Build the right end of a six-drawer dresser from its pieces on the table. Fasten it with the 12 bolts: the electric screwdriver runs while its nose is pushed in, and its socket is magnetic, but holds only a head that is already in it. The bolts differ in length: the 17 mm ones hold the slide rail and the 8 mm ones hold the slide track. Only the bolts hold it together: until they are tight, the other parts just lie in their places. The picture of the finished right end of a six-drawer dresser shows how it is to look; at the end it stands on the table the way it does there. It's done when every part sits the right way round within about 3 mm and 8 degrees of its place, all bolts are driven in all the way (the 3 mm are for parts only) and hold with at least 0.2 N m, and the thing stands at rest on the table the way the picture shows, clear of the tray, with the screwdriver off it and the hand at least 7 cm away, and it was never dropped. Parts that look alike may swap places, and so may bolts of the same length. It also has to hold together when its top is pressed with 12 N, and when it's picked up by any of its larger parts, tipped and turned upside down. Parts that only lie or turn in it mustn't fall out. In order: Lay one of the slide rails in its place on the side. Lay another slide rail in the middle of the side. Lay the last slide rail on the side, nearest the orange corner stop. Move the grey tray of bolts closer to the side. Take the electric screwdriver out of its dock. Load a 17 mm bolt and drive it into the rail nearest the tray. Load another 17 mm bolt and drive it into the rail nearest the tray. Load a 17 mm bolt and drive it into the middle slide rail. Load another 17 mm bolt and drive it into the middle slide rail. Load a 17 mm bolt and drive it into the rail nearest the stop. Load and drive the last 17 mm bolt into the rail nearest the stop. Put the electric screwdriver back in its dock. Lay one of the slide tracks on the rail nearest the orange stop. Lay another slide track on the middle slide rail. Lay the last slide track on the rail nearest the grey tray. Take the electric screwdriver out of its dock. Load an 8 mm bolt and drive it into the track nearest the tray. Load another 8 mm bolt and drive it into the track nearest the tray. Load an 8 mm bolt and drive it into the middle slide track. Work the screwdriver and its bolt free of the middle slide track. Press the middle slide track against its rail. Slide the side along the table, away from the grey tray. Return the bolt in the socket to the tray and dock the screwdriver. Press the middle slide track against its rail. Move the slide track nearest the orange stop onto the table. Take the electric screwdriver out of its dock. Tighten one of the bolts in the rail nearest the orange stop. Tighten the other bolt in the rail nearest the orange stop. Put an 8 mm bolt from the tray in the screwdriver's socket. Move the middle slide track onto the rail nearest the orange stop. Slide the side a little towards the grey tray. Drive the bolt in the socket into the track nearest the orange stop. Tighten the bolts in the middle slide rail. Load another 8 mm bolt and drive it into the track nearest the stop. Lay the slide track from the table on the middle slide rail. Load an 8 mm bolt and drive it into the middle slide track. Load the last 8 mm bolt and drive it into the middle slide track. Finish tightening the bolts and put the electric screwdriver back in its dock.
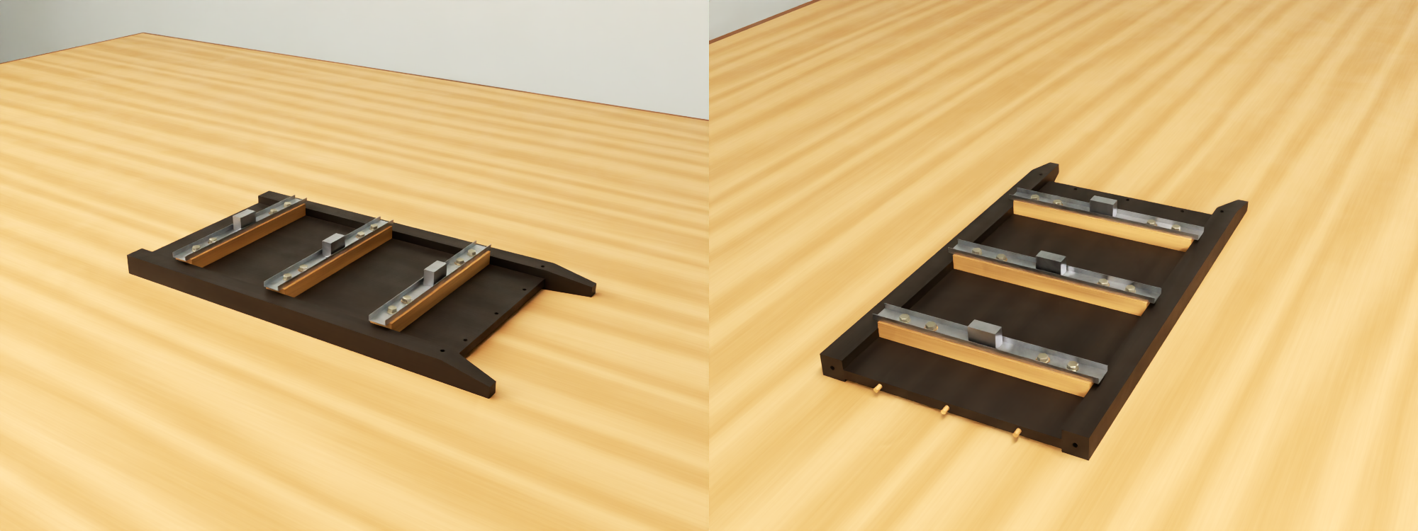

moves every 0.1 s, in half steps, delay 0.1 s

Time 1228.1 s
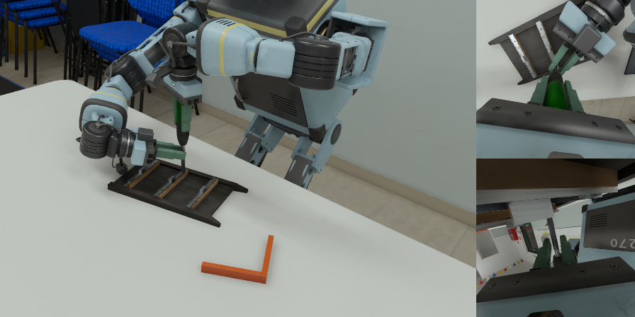C530 R474657525596521520480500598019e426634590 L472638524502600501448500585031e540579488

hold
hold
hold
hold
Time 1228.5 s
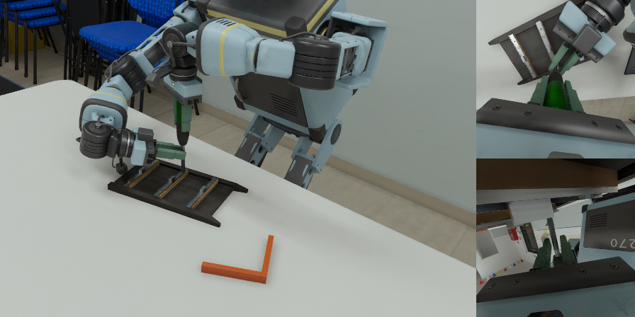C530 R474657525596521520480500598019e426634590 L472638524502600501448500585031e540579488

R500500500500504500500
R502500499500516500500
R500502497500530500500
R499500498500536500500e463518567
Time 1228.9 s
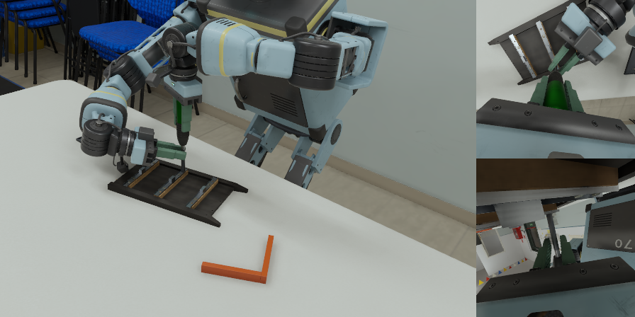C530 R475657525597521512488500599019e424635593 L472638524502600501448500585031e540579488

R496500498500536500500
R496500498500536497500
R499502498500536497500
R499500498500536500500
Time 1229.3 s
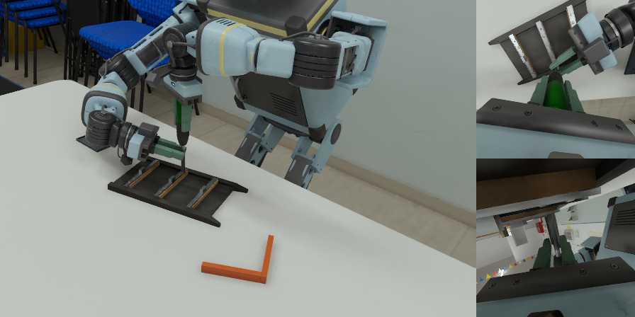C530 R474657524597520486515500599019e418639607 L472638524502600501448500585031e540579488

R499500498500538500500
R499500498500538500500
R499500498500536500500
R498498497500536500500e485500550
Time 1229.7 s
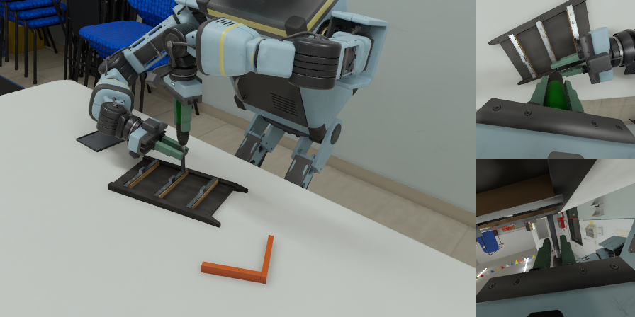C530 R474657524589521460541500591019e414642621 L472638524502600501448500585031e540579488

R498500497500536500500
R498502497500536500500
R499502498500536500500
R497502500500536500500
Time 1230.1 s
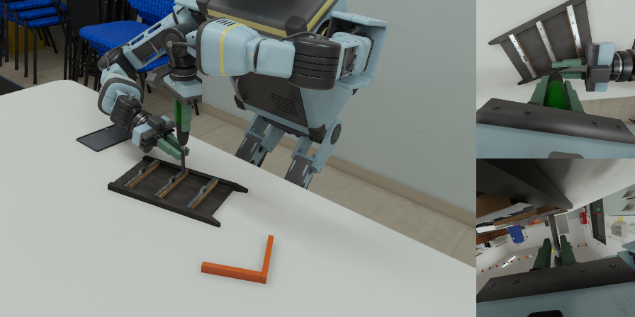C530 R474657523575522438564500577019e411642630 L472638524502600501448500585031e540579488

R500498497499534498500e465448504
R508496494499526498500
R505496496500518500500
R494498502499512498500
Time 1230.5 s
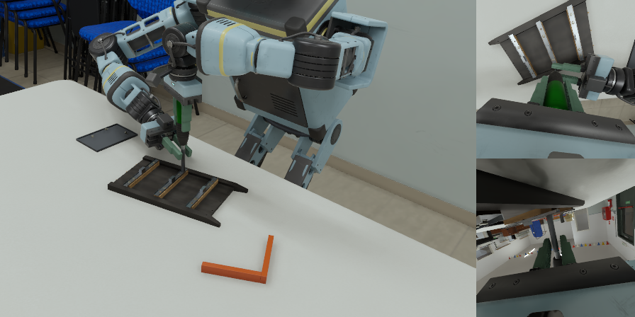C530 R475657523560521423579500561019e404631631 L472638524502600501448500585031e540580488

R491500505499512498500
R495502504500512500500
R494502499501512502500e495454471
hold
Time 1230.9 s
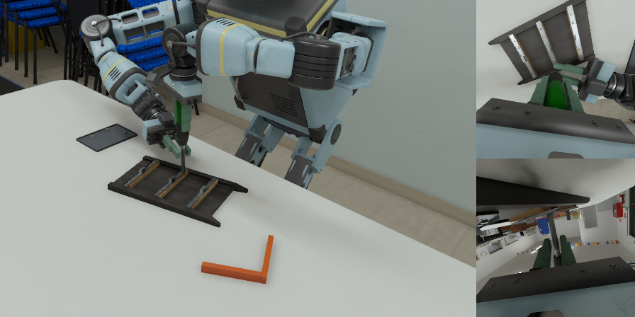C530 R474657523553520418584500554019e400615623 L472638524502600501448500585031e540580488

R497502500501502502500
hold
R500500500500500500481
hold
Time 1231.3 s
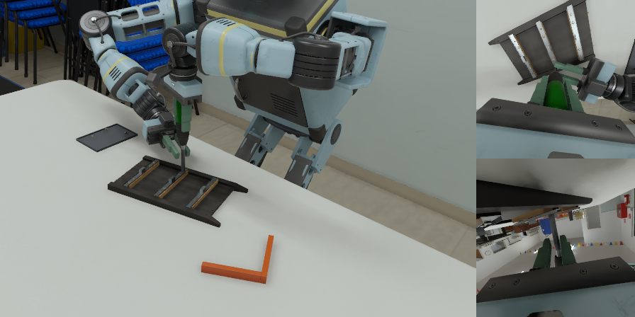C530 R473657523551521417585500552019e400612621 L472638524502600501448500585031e540579488

hold
hold
hold
hold
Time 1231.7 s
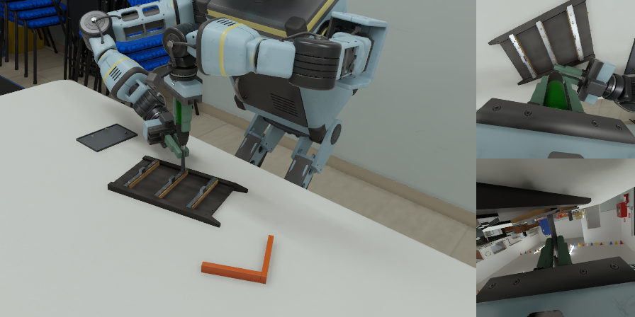C530 R474657523551521417585499552010e400612621 L472638524501600501448500585031e540579488

R500498497498496501500
R502496499497490500500 L494502499
R498500497497488502500e504526518
R498500494497488502500e498476481
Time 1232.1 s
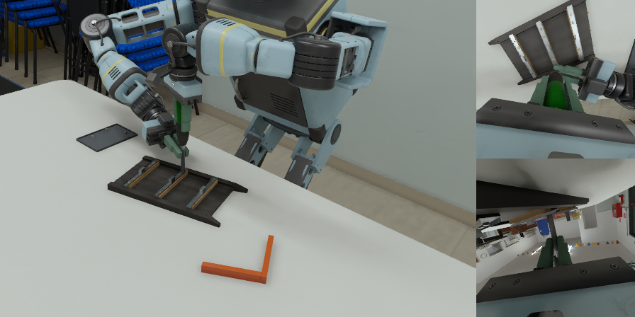C530 R474657523555521419583498556010e400615623 L472638524502600501448500585031e540579488

R496500495497484502500e497418444 L494502499
R496500498500474503500
R496502498500468503500 L493502501
R497502500500466503500e522432437
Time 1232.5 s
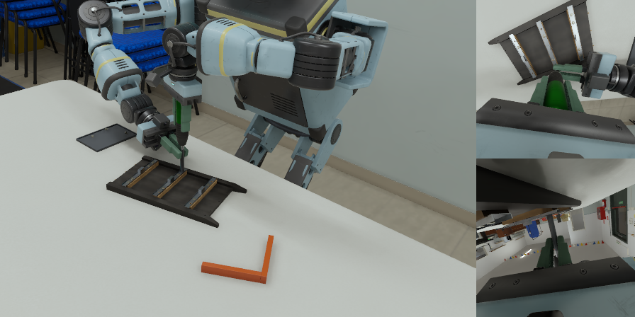C530 R473657523567520429573498568010e400603615 L472638524501600500448500585031e540579488

R497500500498464504500e524454446 L494502499
R497502500498464504500 L494502499
R500502500498464504500e526478452
R500502500498464504500
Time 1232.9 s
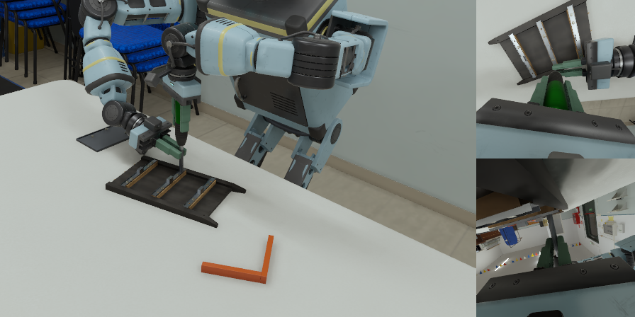C530 R473657524584520449552499585010e405591602 L471638524501600500448500585031e540579488

R498500501497464502500
R498500501498466501500 L496502501
R498500501497464502500 L496502501
R500500503497464502500
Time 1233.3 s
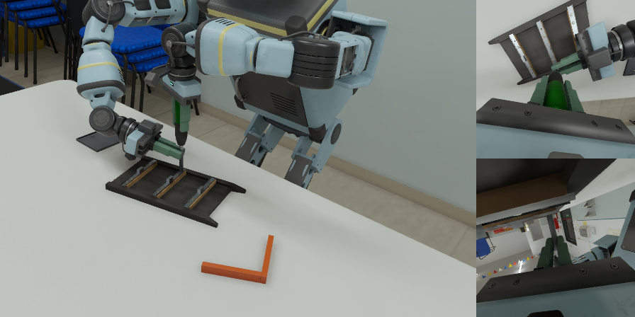C530 R473657524594520473528498596009e412590592 L471638524501600500448500585031e539579488

R500498503497464502500
R501498502498464501500 L494502499
R501498502498464501500
R501500502499464498500
